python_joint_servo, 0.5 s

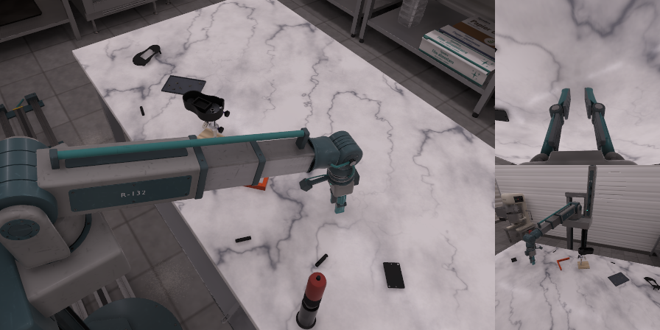R joints 14 77 108 108 -1 -71 9, 711 -171 45, 10 -4 -99, 38 92 0, 24. Torso joints 691. Base. Camera 141 -568 972, 36 54 -76, 83 -56 0
arm.servo_j([0.245, 1.346, 0.108, 0.108, -0.023, -1.238, 0.152])
arm.gripper.move(0.024)
torso.move(0.691)
base.move(0.000, 0.000, 0.000)

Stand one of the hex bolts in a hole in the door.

arm.servo_j([0.040, 1.353, 0.112, 0.112, -0.018, -1.268, 0.189])
arm.gripper.move(0.020)
